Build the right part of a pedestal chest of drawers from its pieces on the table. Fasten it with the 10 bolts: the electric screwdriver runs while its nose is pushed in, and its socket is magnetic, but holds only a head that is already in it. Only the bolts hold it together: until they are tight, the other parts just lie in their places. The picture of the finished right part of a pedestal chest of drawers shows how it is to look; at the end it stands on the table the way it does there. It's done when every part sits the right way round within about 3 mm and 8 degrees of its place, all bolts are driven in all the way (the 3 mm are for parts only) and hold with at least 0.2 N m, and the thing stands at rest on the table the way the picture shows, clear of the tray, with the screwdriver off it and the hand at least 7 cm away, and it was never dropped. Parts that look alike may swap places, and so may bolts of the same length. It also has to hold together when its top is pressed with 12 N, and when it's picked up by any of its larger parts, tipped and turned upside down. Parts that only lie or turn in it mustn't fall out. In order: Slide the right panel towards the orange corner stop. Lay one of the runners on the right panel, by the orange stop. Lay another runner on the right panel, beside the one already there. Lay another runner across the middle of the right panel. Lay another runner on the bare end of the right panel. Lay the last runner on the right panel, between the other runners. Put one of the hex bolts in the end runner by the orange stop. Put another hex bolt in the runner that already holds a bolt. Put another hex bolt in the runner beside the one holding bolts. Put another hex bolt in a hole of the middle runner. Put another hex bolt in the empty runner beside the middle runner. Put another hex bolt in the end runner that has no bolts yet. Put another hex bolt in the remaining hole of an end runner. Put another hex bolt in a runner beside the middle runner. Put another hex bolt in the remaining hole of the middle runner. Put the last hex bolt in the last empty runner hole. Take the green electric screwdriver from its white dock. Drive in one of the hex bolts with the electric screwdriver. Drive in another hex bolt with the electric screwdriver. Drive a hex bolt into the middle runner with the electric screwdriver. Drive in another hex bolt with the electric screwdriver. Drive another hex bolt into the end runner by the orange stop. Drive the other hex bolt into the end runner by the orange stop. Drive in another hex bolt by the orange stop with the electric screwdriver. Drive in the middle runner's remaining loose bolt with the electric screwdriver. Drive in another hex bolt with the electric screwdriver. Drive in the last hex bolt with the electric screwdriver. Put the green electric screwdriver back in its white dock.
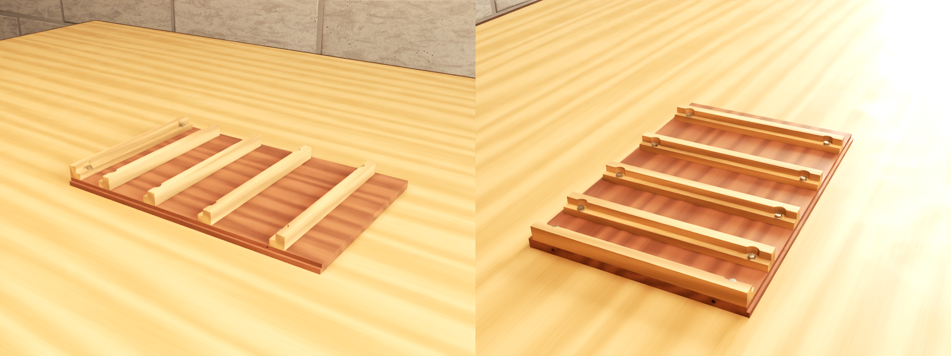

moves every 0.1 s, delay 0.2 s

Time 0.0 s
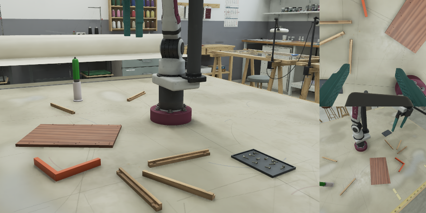C515 R481506465499600500456500590080

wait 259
R499501500
R496504502500498500500
R491510505501496500500
R485517510501493500500
R480523514501491500500
R476528519501489500500
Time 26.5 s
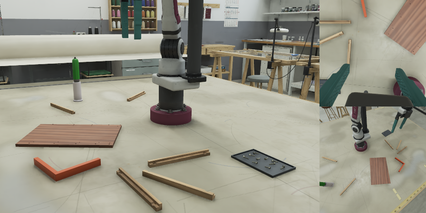C515 R479508466499600500453499588080

R474531524502487500500
R473531526502486500500
R473531527502486501500
R475531528502486501500
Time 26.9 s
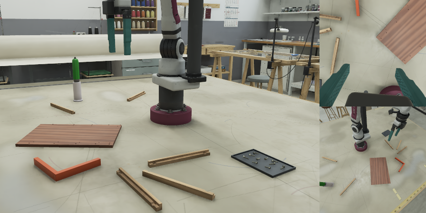C515 R467522475500600502437498578080

R477532529502486500500
R478534530503486500500
R479535532503486500500
R482535532502486500500
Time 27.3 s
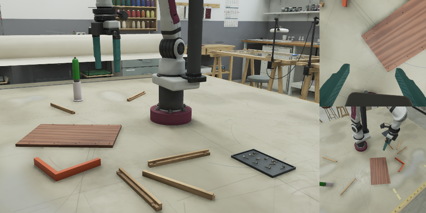C515 R457536487501600505422497562080

R485535532502486500500
R486535532503485500500
R486535532503485500500
R488535533502485500500
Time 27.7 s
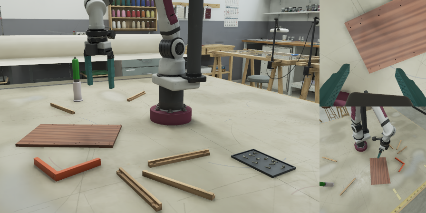C515 R449552501501600508410497544080

R490535534502485500500
R492535534503486500500
R494535532503486499500
R497532529502487499500
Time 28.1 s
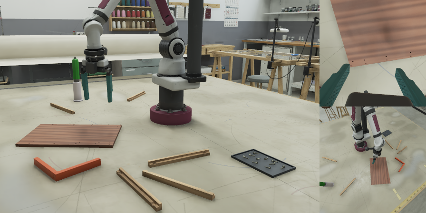C515 R444566514500599510403498526080

R500527524502489500500
R501519517502492500500
R501511510501495500500
R500505504
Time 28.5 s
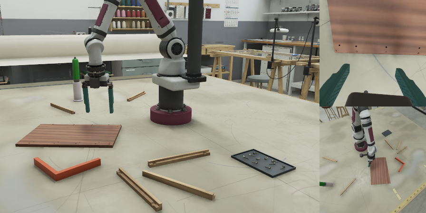C515 R443580527500599513400500507080

hold
hold
hold
hold
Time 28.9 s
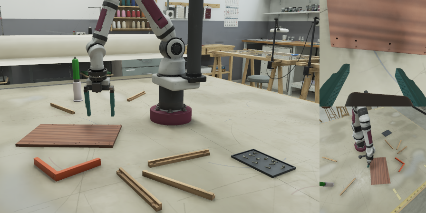C515 R443583529500599513400500502080

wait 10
R499501500
R498504499
R496508498
R495512498
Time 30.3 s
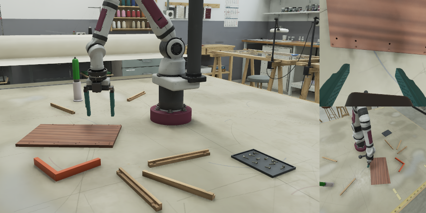C515 R443583529500599514400500503080

R496514497
R496514495
R498511494
R501506494500501500500
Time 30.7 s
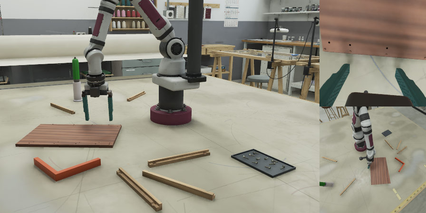C515 R441588528500599514400500503080

R503502492500503500500
R504500488500505500500
R505499484500507500500
R507499480499509500500
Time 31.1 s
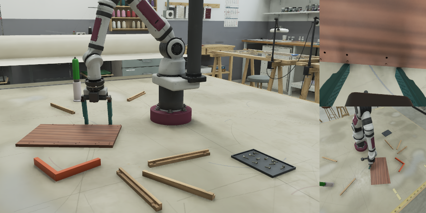C515 R442591525501599514400500506080

R509500478499510501500
R509500477500511500500
R507500476500512500500
R506500474499512500500
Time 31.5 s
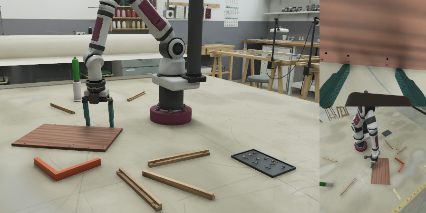C515 R445591516502599514402499519080

R506500475499511500500
R504500477499510499500
R503500480499510499500
R501500483499509500500
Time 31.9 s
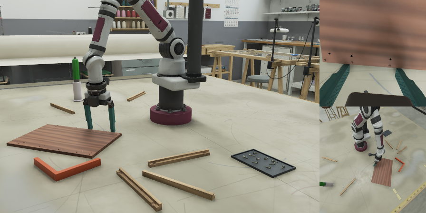C515 R448590507503599514406499533080

R500502484498508501500
R500502485498507501500
R499501485498507501500
R499500486499507500500
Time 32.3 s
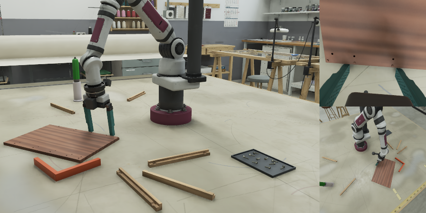C515 R449591500506599514411499545080

R500500487499506500500
R500502489499505501500
R499501493500504500500
R498500496500503500500
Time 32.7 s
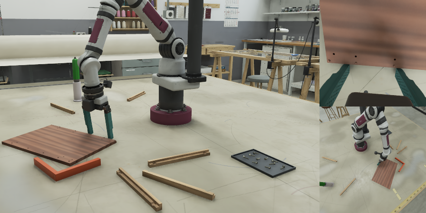C515 R449591493507599512416500554080

hold
hold
hold
hold
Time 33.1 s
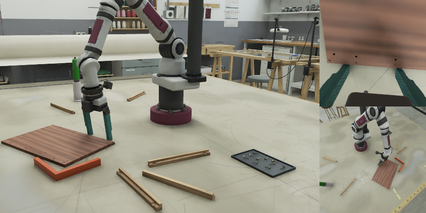C515 R449591492507599512417500556080

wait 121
R500499501
R501497501
R502494502
R502489503
R505486500500501500500
R509484492500503500500
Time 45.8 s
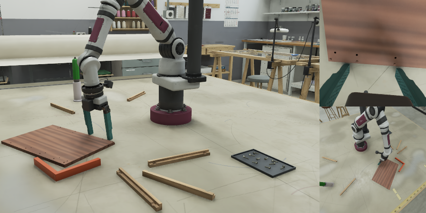C515 R449590492507599511417499556080

R516486482499504501460
R524491473499506502460
R530495468499508502460
R534496466498509501460
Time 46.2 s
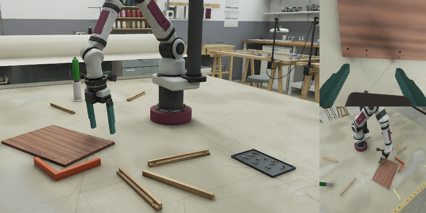C515 R453583488506599510420499559080

R537496467498509501471
R540496468498509501500
R542497470498509501500
R544498473497509501500
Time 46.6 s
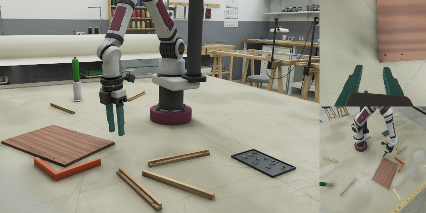C515 R468581474504600508428497569029

R546498476497508500500
R546497479497508500500
R546497482498509500500
R549498484498509500500
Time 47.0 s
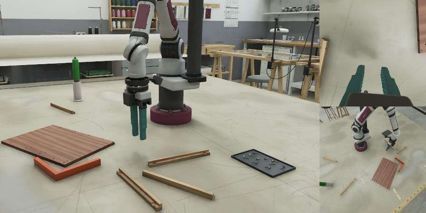C515 R489580461501600505438497579028

R550500486498508500500
R547502490498508500500
R542503494498507500500
R535504496498506499500
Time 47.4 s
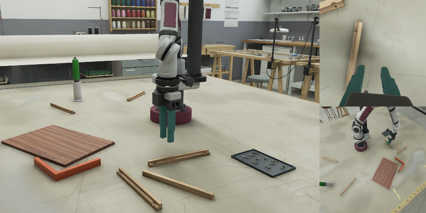C515 R510579455499600502449498586028

R526504498498504499500
R515504500499502499500
R507503500
R502502500
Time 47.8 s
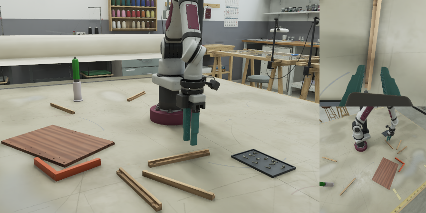C515 R523580454499600500455500590028

hold
R500500500
hold
hold
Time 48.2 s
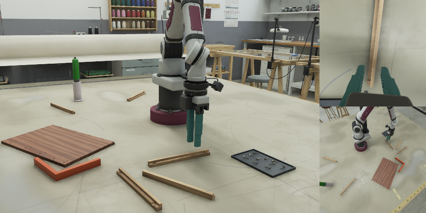C515 R525581454500600500456500590028

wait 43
R497501499499500498500
R493503497497500496500
R488505495495500493500
R485506494494500491500
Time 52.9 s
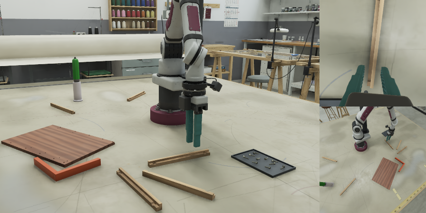C515 R524582454502600499456502590028

R483508494493500492500
R483511495493500494500
R488512497495501497500
R493512499
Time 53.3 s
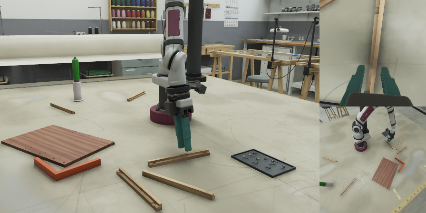C515 R516585451515598488457517589028

R497509499499500500500
R499506500
R499503502
R499500503
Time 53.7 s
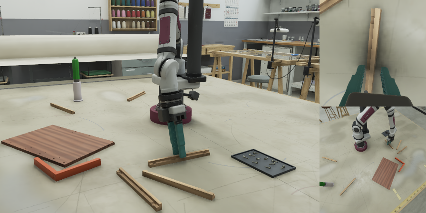C515 R514590450516598486458519589028

R497498506
R495498510
R494497513
R494496514
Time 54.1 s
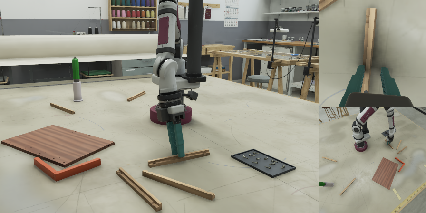C515 R513589452516598486458520588028

R494496513
R496496512
R500494509502500501500
R504494505503500502500
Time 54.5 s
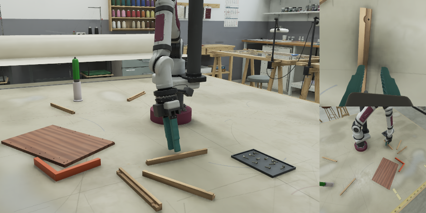C515 R511587458516598486458520589028

R511494501505500503500
R517495498507500505500
R517496496507500508500
R515497495506500508500
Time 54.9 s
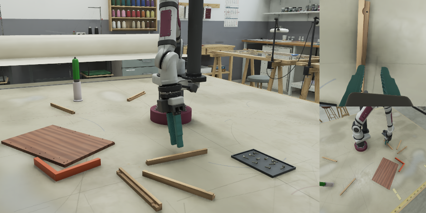C515 R514585460512599491457513589028

R511497496504501507500
R507498498503501504500
R503499499501500502500
hold
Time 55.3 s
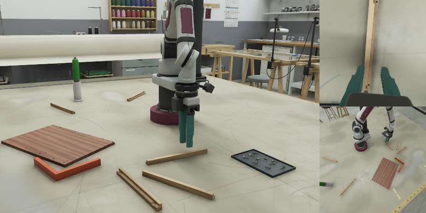C515 R520583458500600499457501590028

hold
hold
hold
hold
hold
